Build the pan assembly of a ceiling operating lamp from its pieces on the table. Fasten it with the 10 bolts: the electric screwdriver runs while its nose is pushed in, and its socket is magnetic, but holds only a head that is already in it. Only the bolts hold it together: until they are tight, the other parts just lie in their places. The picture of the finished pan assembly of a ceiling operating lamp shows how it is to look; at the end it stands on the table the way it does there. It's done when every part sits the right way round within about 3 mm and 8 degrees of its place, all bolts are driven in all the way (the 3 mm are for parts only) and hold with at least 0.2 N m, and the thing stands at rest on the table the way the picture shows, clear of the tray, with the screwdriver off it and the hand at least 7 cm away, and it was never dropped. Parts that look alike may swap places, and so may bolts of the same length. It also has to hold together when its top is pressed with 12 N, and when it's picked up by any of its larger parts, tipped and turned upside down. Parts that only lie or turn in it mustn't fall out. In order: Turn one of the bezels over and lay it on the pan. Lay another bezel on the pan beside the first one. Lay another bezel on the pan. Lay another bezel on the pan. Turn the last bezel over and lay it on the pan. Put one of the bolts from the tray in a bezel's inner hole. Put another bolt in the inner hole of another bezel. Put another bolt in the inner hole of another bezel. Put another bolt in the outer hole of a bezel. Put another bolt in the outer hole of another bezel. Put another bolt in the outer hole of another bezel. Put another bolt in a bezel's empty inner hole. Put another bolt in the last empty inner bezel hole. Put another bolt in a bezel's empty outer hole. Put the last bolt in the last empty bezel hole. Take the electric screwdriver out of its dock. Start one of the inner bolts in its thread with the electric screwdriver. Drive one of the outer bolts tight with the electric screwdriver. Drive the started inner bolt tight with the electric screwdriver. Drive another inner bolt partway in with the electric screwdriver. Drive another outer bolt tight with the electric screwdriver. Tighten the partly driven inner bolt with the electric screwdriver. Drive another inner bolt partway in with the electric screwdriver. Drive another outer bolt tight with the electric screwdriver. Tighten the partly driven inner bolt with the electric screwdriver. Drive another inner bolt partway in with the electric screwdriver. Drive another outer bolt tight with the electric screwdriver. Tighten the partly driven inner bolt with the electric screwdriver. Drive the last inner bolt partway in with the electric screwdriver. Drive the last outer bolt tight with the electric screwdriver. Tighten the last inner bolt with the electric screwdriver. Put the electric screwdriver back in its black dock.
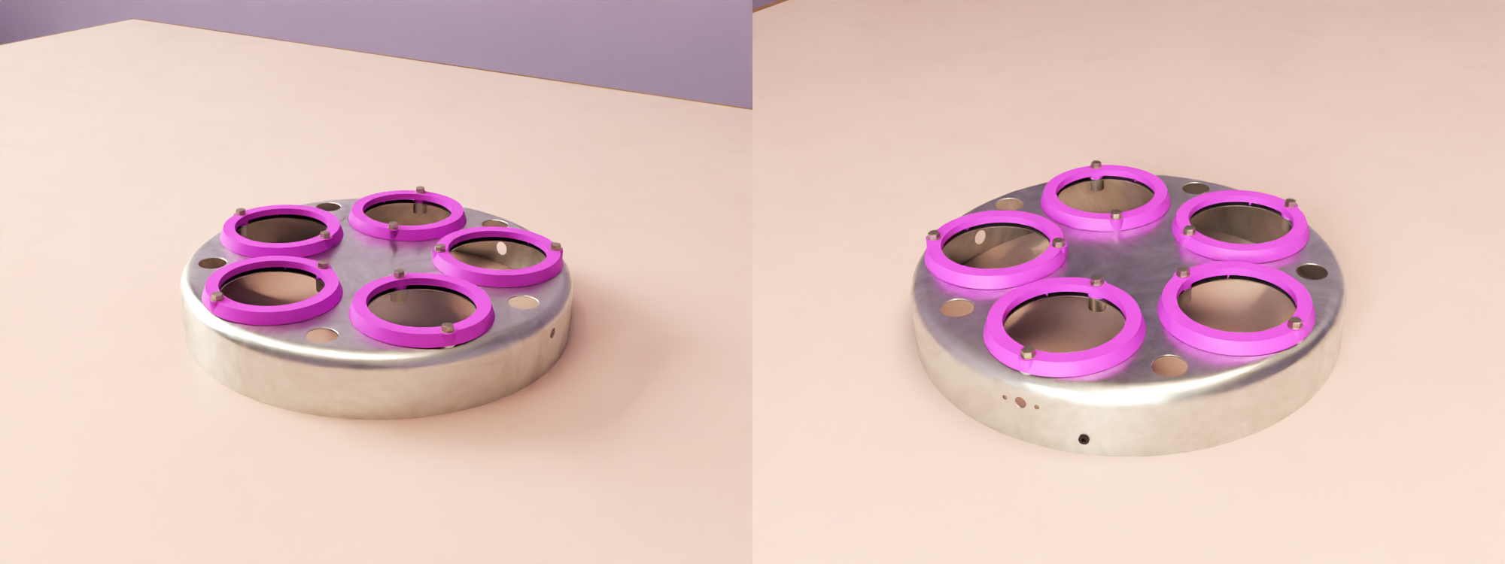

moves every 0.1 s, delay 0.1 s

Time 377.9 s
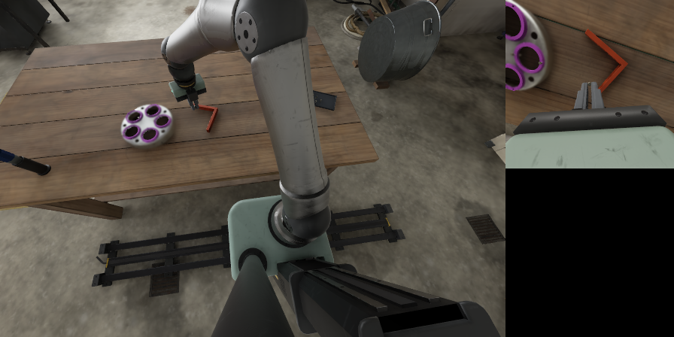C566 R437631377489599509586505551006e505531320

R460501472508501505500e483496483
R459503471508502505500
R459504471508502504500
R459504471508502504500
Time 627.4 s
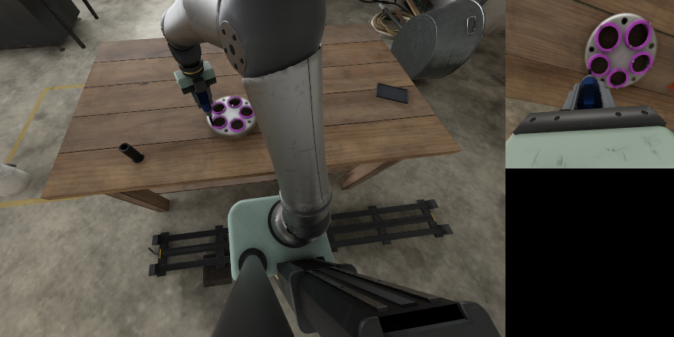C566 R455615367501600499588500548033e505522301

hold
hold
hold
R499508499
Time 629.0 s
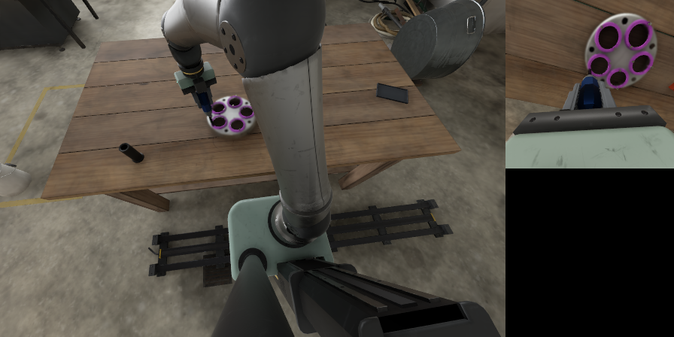C566 R455615367501600499588500548033e504522301

hold
hold
hold
hold
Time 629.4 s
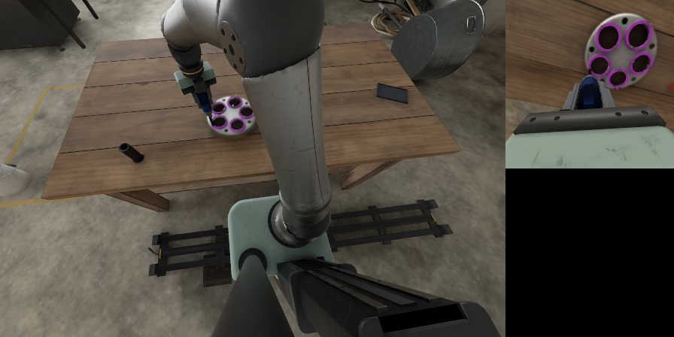C566 R455615367501600499588500548033e504522302

hold
hold
hold
hold
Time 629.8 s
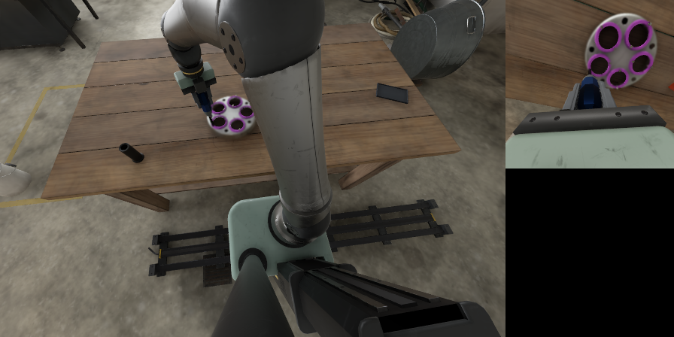C566 R455615367501600499588500548033e504522302

hold
hold
hold
hold
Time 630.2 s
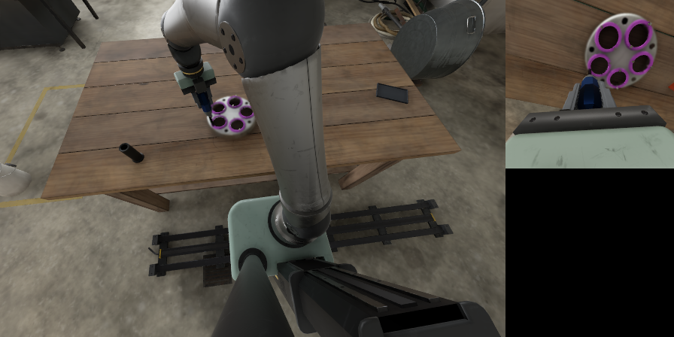C566 R455615367501600499588500548033e504522302

hold
hold
R501507500
R503505501499500503500
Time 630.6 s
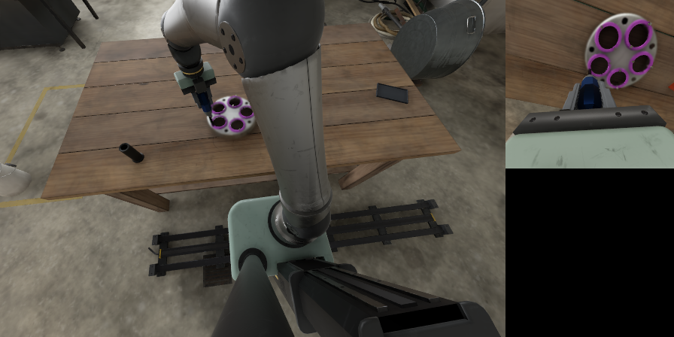C566 R455615367501600499588500548033e504522302

R507504503497500506500
R511502505495500510500
R514502506493501513500
R515504507492501513500
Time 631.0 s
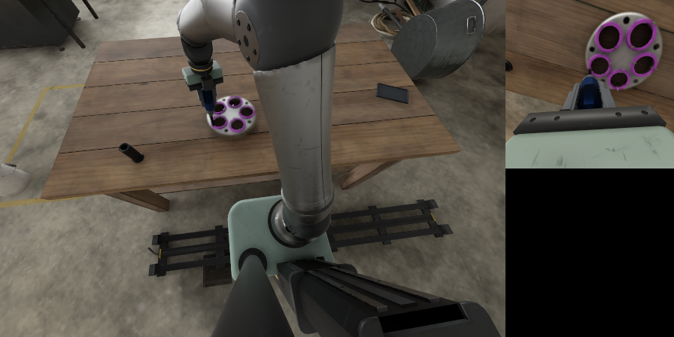C566 R459615368488599493587514548033e508521302

R514506507492500513500
R515507506493500513500
R514507506493500512500
R514508506493499511500
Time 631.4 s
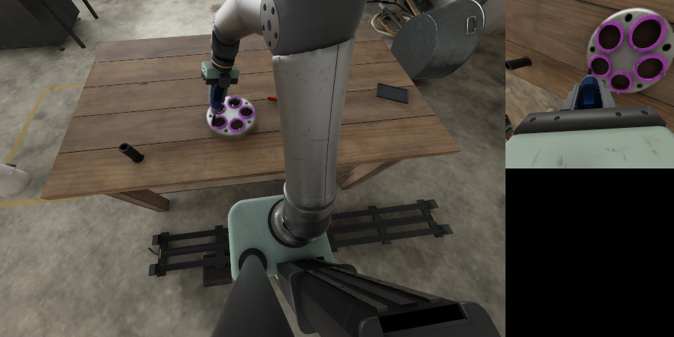C566 R466616372464591481580540544033e516522309

R512507506494499510500
R510504504496500507500
R507501503497500503500
R507495503
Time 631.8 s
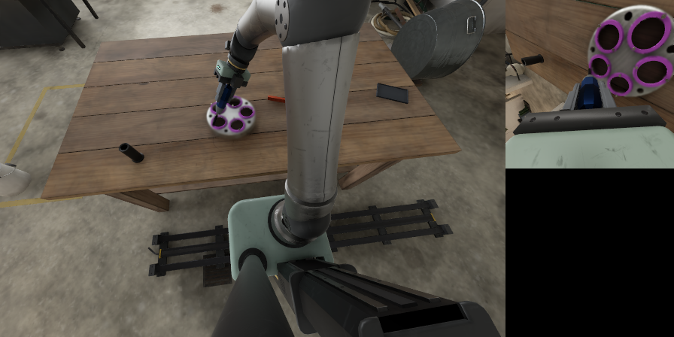C566 R470617374453585475574553541033e520524314

R506490504501499497500
R502486505505499491500
R497485505508500486500
R493486506509501483500
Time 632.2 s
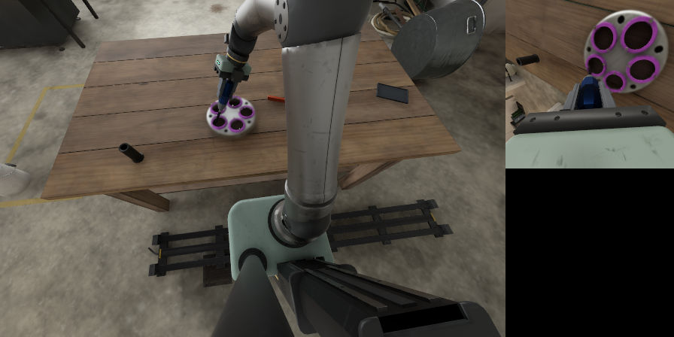C566 R471613376462590478578544544033e519523312

R492488506510500481500
R491490506510500481500
R492492505509500482500
R494497504507500486500
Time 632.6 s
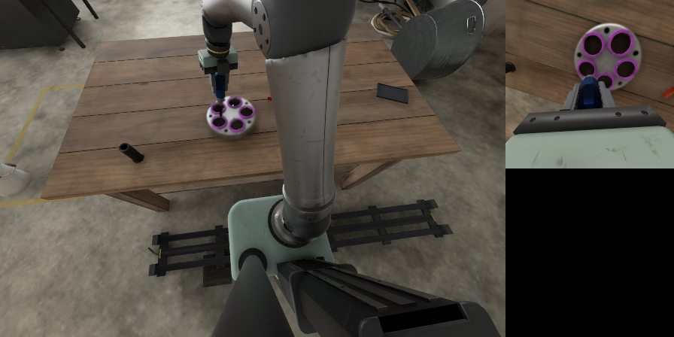C566 R468609378489599493587513548033e513522307

R496500502505500491500
R498501501
R499501500
hold
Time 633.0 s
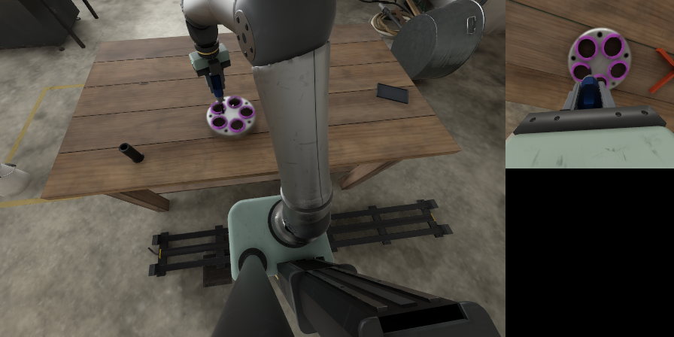C566 R466610379500600499588501548033e508523306

hold
hold
hold
hold
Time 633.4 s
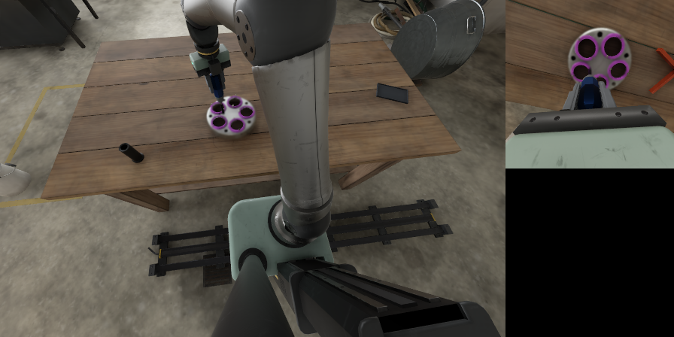C566 R466610379500600498588501548033e508523306

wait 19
R500500500
R501501498
R502503497
R502504497
R501505498
